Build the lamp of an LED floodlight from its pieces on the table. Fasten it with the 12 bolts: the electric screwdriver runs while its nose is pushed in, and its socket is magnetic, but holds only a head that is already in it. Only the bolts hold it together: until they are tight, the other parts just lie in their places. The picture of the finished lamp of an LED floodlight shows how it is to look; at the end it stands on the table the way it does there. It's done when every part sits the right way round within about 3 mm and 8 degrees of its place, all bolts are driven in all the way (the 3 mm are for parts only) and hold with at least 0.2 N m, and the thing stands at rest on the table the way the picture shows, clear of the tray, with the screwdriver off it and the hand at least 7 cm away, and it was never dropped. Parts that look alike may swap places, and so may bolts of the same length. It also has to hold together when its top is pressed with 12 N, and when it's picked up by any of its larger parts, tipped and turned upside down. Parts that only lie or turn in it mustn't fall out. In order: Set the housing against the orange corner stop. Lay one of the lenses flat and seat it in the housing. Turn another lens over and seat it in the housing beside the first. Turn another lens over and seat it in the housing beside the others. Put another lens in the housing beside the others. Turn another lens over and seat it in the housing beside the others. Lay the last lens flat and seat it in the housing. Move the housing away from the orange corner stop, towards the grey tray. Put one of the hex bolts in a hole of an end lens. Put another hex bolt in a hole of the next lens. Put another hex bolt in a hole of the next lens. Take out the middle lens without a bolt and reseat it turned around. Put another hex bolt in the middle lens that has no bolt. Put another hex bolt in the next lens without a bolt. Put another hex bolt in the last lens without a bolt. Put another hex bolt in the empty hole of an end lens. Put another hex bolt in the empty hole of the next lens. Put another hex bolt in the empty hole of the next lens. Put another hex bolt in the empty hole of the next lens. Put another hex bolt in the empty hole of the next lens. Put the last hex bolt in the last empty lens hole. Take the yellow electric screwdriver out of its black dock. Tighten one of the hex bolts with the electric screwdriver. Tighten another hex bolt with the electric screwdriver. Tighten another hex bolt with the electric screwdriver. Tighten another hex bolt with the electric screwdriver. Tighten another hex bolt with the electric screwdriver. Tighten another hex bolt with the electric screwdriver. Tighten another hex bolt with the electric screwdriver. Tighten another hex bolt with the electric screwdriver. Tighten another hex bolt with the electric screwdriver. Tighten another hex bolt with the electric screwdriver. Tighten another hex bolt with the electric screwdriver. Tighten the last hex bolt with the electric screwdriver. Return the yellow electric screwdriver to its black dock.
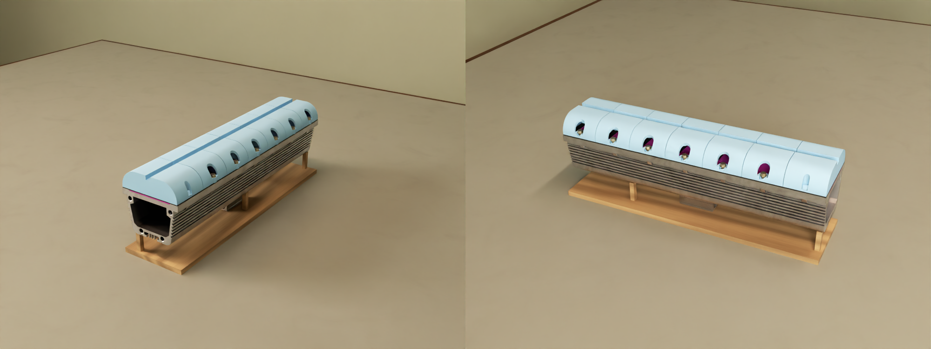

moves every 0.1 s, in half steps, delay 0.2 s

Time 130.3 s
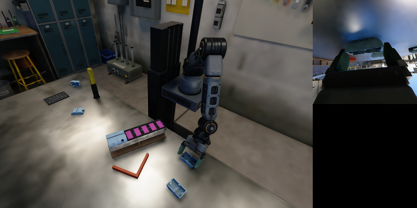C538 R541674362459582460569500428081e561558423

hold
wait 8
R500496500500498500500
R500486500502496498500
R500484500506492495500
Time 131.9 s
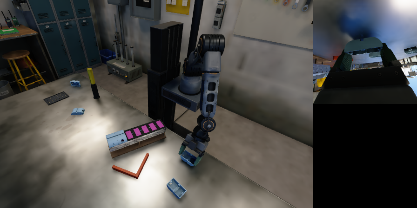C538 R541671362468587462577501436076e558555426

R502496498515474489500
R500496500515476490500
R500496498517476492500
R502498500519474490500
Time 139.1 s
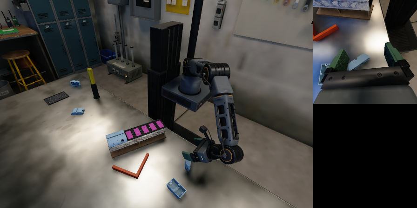C538 R543658371443558559572501569094e565580411

R505486534500536500500
R503486532500536500500
R503488530502536500500
R503490528502536500500
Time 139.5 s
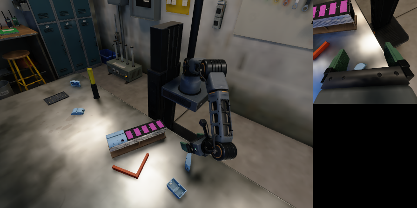C538 R544655379462558572589501546094e561576412

R504490526500536500500
R504492524500536500500
R502492522500536500500
R502492520500536500500
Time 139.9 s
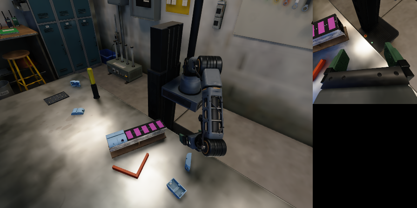C538 R545652385483558580598501520094e556573414

R502494518500538500500
R501496514500536500500
R501494510500536500500
R501496508500536500500
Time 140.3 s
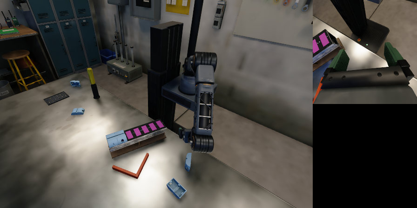C538 R545651389506558581600501492094e550570416

R499498508500536498500
R499498506500536498500
R500498502500538500500
R500500498500538500500
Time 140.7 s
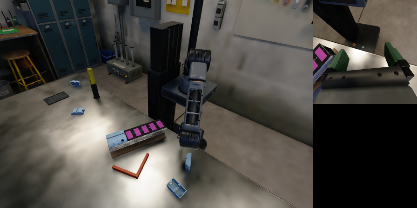C538 R545650391528558576594500465094e544568418

R499500494500536500500
R497502492500536500500
R497502490500536500500
R497504488500536500500
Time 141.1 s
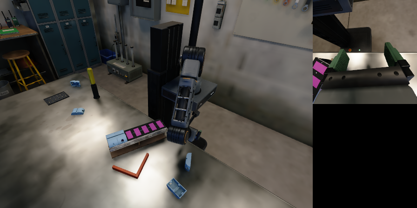C538 R545650390548558565580500440094e539567420

R499504486500536500500
R498506482500536500500
R496506480500536500500
R496506478500536500500
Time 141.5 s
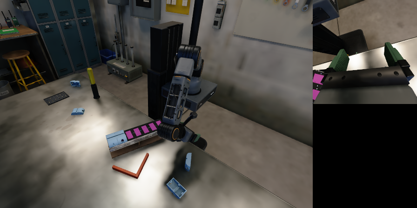C538 R544651388564558550561500421094e535566422

R496506476500536500500
R494508475500536500500
R493510473500536500500
R495510470500536500500
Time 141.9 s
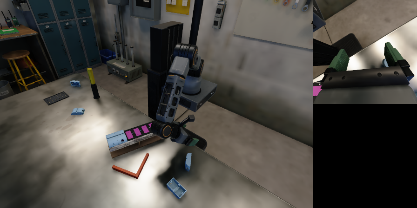C538 R543653383576558530537501407094e531566424

R495512468498536500500
R493514467498536500500
R493516467500538500500
R495518464500536500500
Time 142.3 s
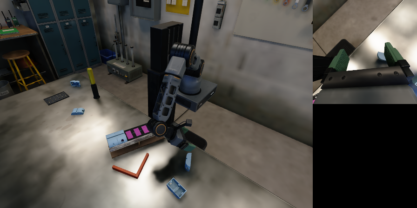C538 R542655376581558508510500400094e529566425

R494520462500536500500
R494522462500538500500
R492524463500538500500
R493526467498532500500
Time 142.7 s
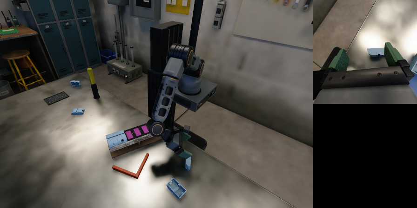C538 R541660368580558485482500402094e527568425

R495530472498524500500
R498536482500516502500
R499542492
R500542498500502500500
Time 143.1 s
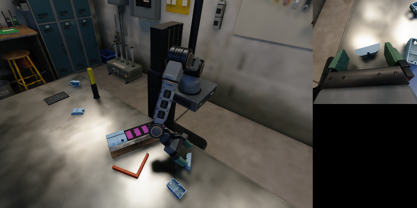C538 R539666361575557468461500408094e527571423

R500536500
R500522502
hold
hold
